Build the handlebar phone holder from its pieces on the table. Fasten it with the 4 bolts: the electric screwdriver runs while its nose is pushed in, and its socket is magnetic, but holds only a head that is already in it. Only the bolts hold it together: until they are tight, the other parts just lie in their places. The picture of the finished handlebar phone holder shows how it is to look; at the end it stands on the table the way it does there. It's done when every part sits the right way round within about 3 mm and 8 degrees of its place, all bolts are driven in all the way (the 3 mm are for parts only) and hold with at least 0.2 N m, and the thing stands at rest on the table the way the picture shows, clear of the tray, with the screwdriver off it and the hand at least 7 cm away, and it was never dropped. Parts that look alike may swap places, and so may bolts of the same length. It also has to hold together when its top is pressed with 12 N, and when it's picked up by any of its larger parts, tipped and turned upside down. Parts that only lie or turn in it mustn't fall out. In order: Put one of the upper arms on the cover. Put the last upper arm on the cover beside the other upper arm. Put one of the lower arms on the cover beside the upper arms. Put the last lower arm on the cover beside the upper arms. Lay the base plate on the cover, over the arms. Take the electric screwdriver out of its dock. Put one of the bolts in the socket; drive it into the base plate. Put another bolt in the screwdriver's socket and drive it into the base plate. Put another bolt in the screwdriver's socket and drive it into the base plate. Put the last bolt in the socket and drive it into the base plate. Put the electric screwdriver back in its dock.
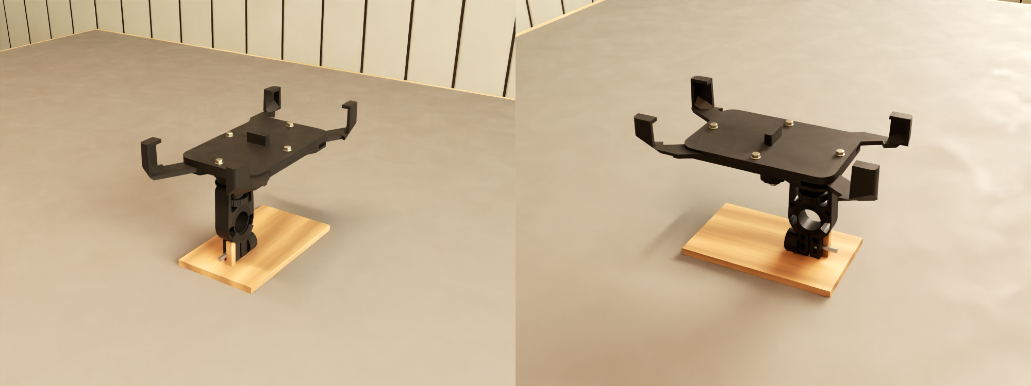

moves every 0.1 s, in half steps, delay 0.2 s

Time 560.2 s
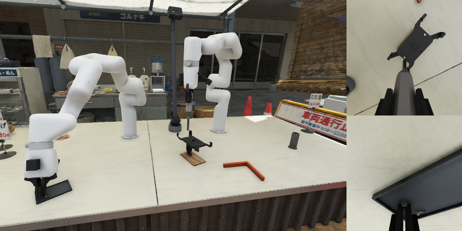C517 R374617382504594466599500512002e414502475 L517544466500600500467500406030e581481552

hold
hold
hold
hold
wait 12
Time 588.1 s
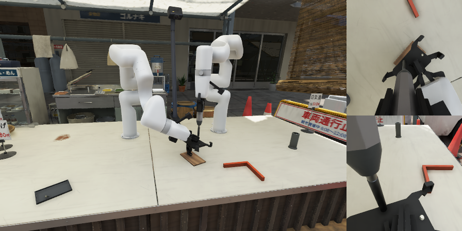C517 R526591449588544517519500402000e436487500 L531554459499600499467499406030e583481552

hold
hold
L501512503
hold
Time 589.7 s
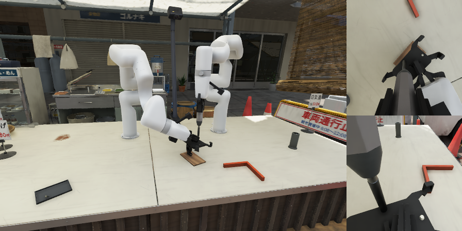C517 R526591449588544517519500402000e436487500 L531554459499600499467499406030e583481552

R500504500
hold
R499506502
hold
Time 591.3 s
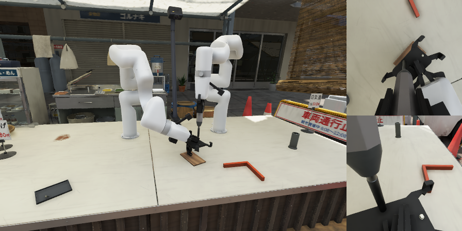C517 R526592449589543516519499402000e436487499 L531555459499600500467500405030e582481552

hold
hold
hold
hold
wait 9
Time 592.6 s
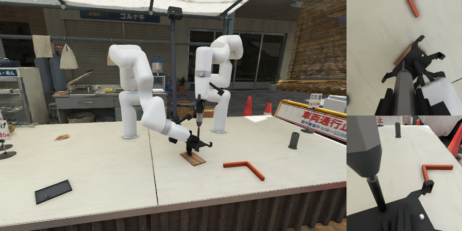C517 R526592449589543516519499402000e436487499 L531555459500600500467500406030e582481552

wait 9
R498510506 L502508501
L502504501
L501500498
L501496498
L500494500
L500492500
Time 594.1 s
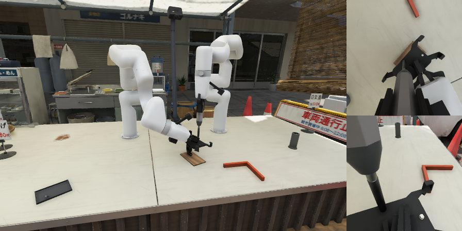C517 R526592449589543516518499402000e436487499 L531554458500600500467500406030e582481551

L500486500
R498510506502500501514 L500480500
R499506504502500501503 L500474500
R499502502501500503500 L500472500
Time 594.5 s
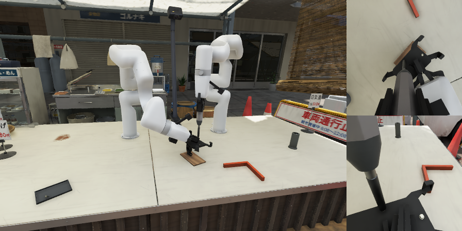C517 R526592449589543516518499402000e436487499 L531552458500600500467500406030e582481552

R499498502 L501468498
R500492504 L501468498
R496488499 L500474500
R488486497 L498480499
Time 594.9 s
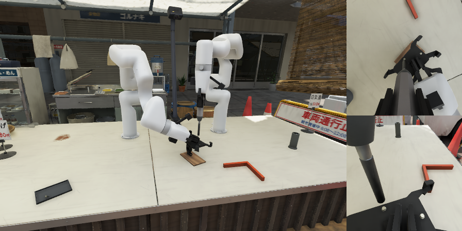C517 R526591449588544516518500402008e436487500 L531546458500600500467500406030e582481552

R476482495
R469472492 L500494500
R455468489506502502500
R440468483510504506500
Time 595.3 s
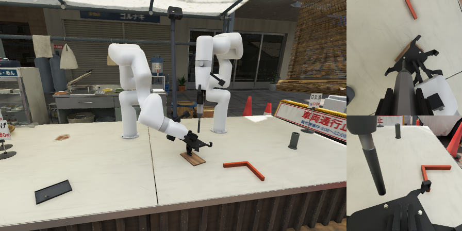C517 R522587449588544516518500402008e433485504 L531544458500600500467500406030e582481552

R429474474517510511500
R424482470526516517500
R417492465535524525500
R411498458542530530500
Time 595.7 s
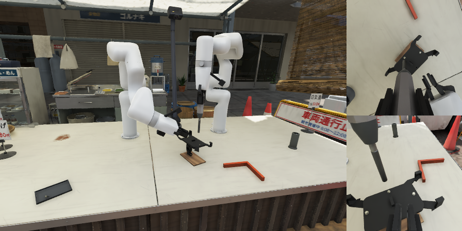C517 R508582444586549515510513401008e429483510 L531544458500600500467500406030e582481552

R409500453546534531500
R410502451546534531500
R410502451543538532500
R409506453541540531500
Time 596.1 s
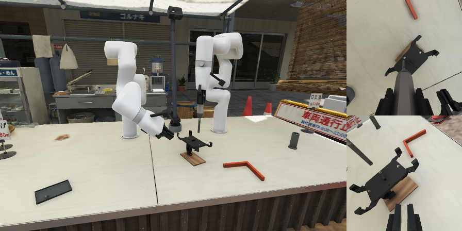C517 R489581434577562513481543412008e426482512 L531544458500600500467500406030e582481552

R409502453540542531500
R408502451537544532500
R408502451537548532500
R407506453535550531500
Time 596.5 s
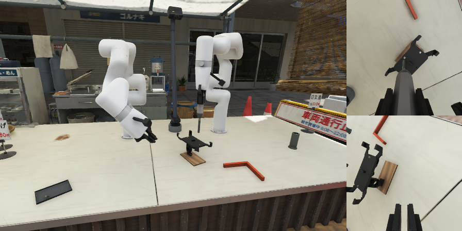C517 R470582425565575511446557438008e424483510 L531544458500600500467500406030e582481552

R407506453531550530500
R411508454529550529500
R411516454527552530500
R409522453525554529500
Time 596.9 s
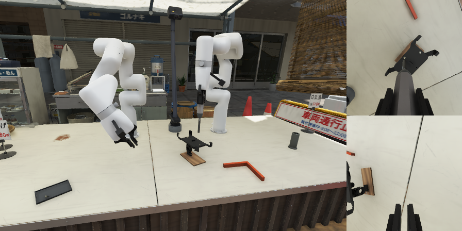C517 R450584415552585509418552477008e423484505 L531544458500600500467500406030e582481552

R414526457521554528500
R412530457519556527500
R416530456516554526500
R413530455514556525500
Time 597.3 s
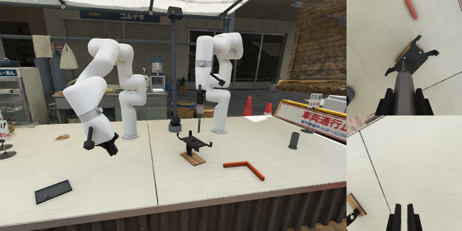C517 R431589405537593506408535520008e422487497 L531544458500600500467500406030e582481552

R411528454511558526500
R412528457509558525500
R413530455508558524500
R413530455506558524500
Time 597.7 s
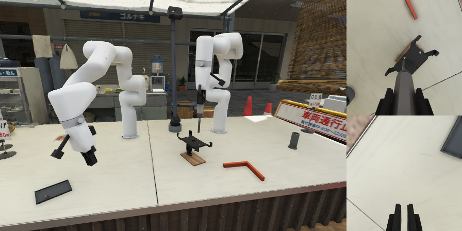C517 R412595396521598503421516559008e422491489 L531544458500600500467500406030e582481552

R414528455503558525500
R416528456499556523500
R430530464499548519500
R445534472499538514500
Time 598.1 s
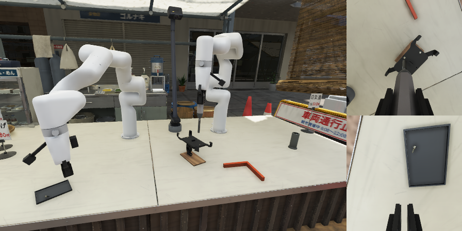C517 R394601386505600500451502587008e422498479 L531544458500600500467500406030e582481552

R462536481498526510500
R477536489497516507500
R490530494
R497526497
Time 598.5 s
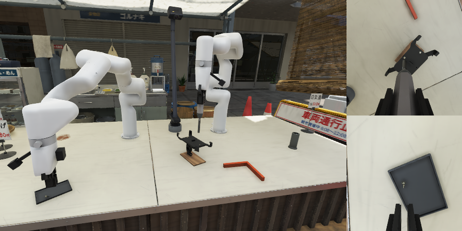C517 R385608382497600499471500596008e422504472 L531544458500600500467500406030e582481552

R500520500500500500500
R502512501
hold
hold
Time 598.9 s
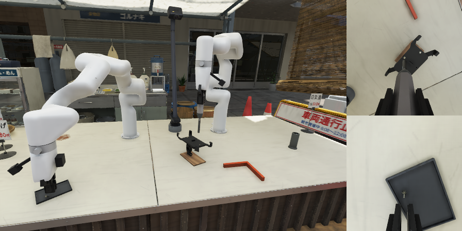C517 R384613381497600499471500596008e422506471 L531544458500600500467500406030e582481552

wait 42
R500500500500500500503
R500502500501494498500
R498502499503484497500
R493506502504468495500
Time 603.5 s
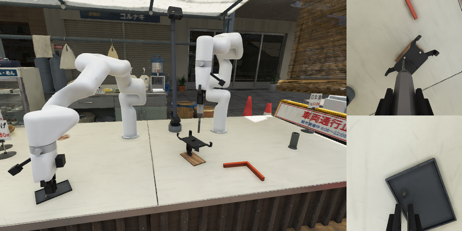C517 R384613382497600499471500596010e422506471 L531544458500600500467500406030e582481552

R491508501505452493500
R486512503506448491500
R489510500504448489500
R490512503504460491500
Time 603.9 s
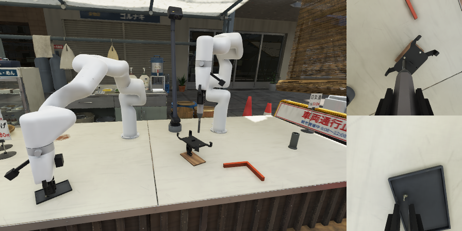C517 R383614382500600502447498585011e418507469 L531544458500600500467500406030e582481552

R492514503502478494500
R501510498501490498500
R500508500
R499506502
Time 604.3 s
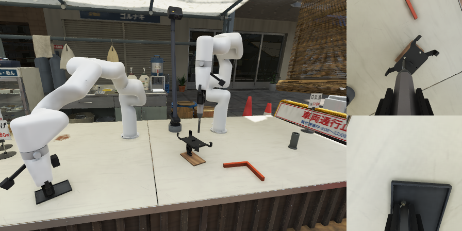C517 R381617382505600505428500569011e414510468 L531544458500600500467500406030e582481552

R499508502
hold
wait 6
R499508502500502500497
hold
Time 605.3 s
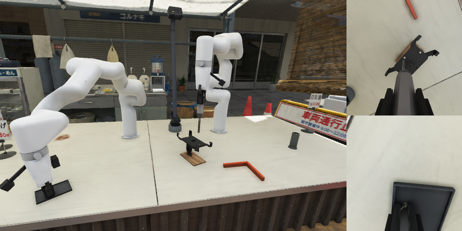C517 R381617382505600505427500568011e414510468 L531544458500600500467500406030e582481552

hold
hold
R496508505502500501497
hold
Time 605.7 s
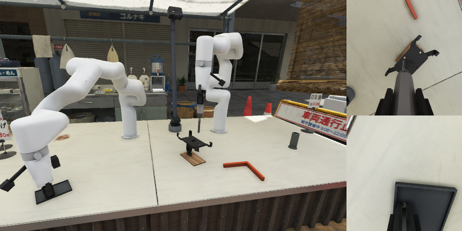C517 R382617381505600504427501568006e414510468 L531544458500600500467500406030e582481552

hold
hold
hold
hold
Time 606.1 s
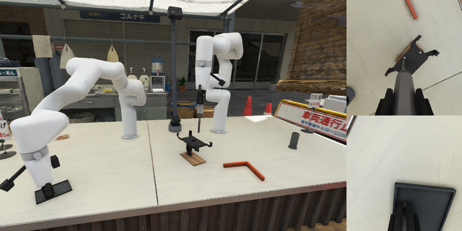C517 R381617381505600504427501568004e414510468 L531544458500600500467500406030e582481552

hold
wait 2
R500508504
R500506504
R497502507
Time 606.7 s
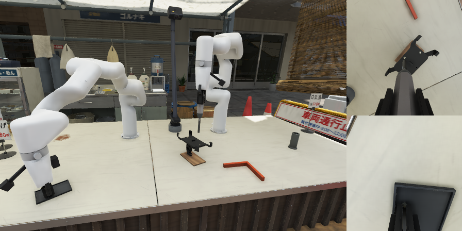C517 R381617381505600504427501568004e414510468 L531544458500600500467500406030e582481552

R493506512503502499507
R489502511
R501498496500500500500
hold
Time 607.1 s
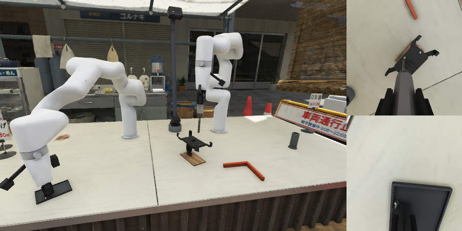C517 R380617383505600505427500568000e414509468 L531544458500600500467500406030e582481552

hold
hold
hold
hold
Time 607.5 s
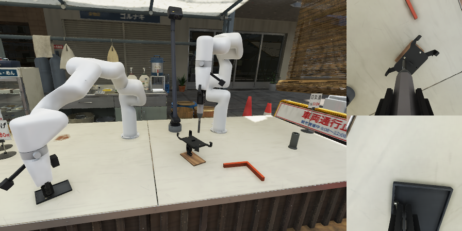C517 R381616382505600504427500568004e414509468 L531544458500600500467500406030e582481552

hold
hold
hold
hold
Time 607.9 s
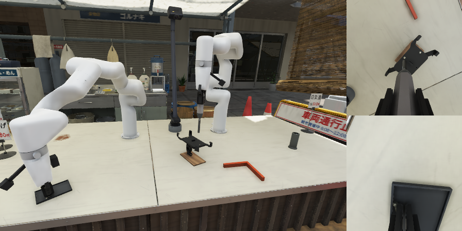C517 R381617382505600504427500568004e414509468 L531544458500600500467500406030e582481552

hold
hold
hold
hold
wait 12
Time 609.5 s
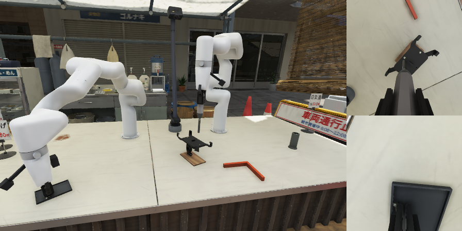C517 R381617382505600504427500568004e414509468 L531544458500600500467500406030e582481552

hold
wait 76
R499500502
R499496502
R499492502
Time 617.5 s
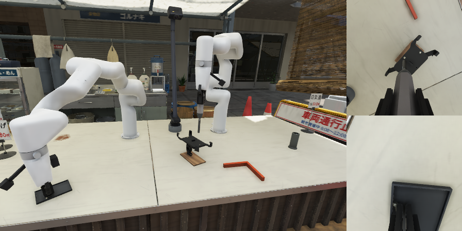C517 R381617382505600504427500568004e414509468 L531544458500600500467500406030e582481552

R497488501499492502514
R497486501499480502500
R498488499498464499500
R499492497498450499500
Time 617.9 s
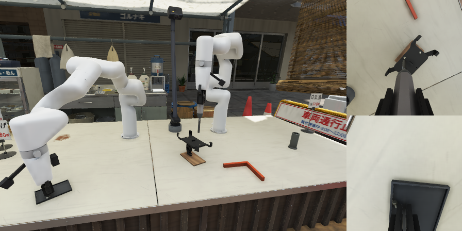C517 R380615383504600505424500565009e414508469 L531544458500600500467500406030e582481552

R496496499499438502500
R501498498499432502500
R498498499500432500500
R496498500500432500500
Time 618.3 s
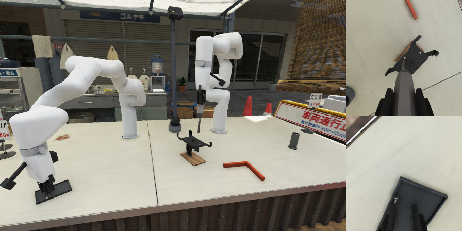C517 R380613382502600505405500531018e412507470 L531544458500600500467500406030e582481552

R501496496500432500500
R499496497500432500500
R496498499502434501500
R498500499502434501500
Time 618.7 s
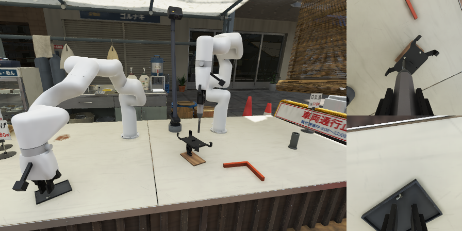C517 R380613382499600505402500481018e410507471 L531544458500600500467500406030e582481552

R501500496502442501500
R497498501502460501500
R498498499500476500500
R500498500500490500500
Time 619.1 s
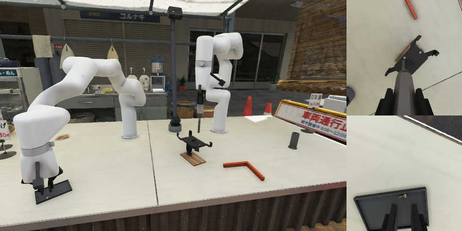C517 R379613382496600505420500440018e408507472 L531544458500600500467500406030e582481552

hold
R500500500
hold
hold
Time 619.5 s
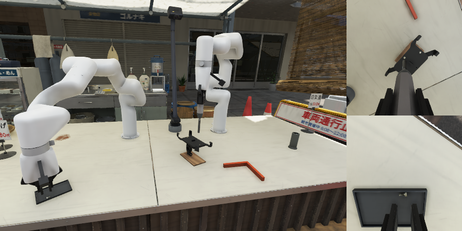C517 R379612382495600505424500435018e408507472 L531544458500600500467500406030e582481552

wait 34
R502504501
R502510501
R504518500
R503520499
R503516499500498500500
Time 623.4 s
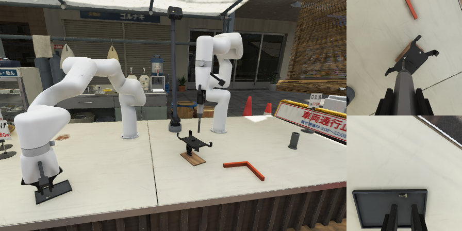C517 R380614382495600505424500435018e408507471 L531544458500600500467500406030e582481552

R501512498
R501510498
R500508500
R500504500
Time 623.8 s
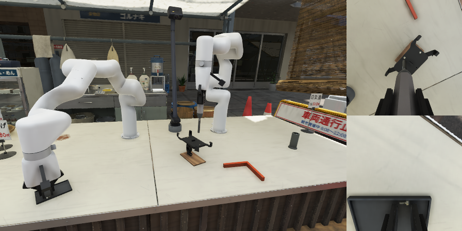C517 R380617381495600505425500434018e408509470 L531544458500600500467500406030e582481552

R500502500
hold
R500504500
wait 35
R500504500500500500491
hold
hold
hold
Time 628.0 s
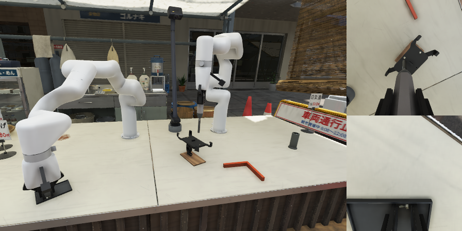C517 R380618381496600505425500434018e408509470 L531544458500600500467500406030e582481552

hold
hold
R501504503500500500496
hold
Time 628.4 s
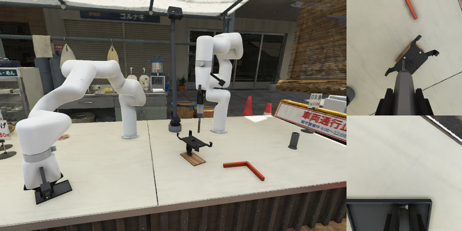C517 R380618381496600505425500434013e408509470 L531544458500600500467500406030e582481552

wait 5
R500502500
hold
R499500502
R496498505
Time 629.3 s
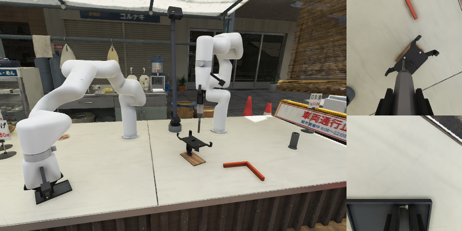C517 R380618381496600505425500434013e408509470 L531544458500600500467500406030e582481552

R493496508
R488500515
R487502516
R488504515
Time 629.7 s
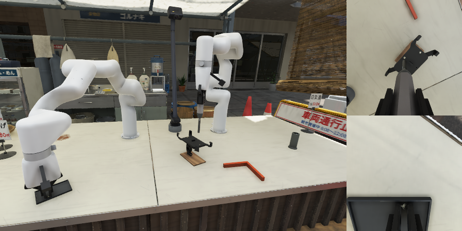C517 R379617382496600504425500434008e408508471 L531544458500600500467500406030e582481552

R489506511
hold
R498508506
hold
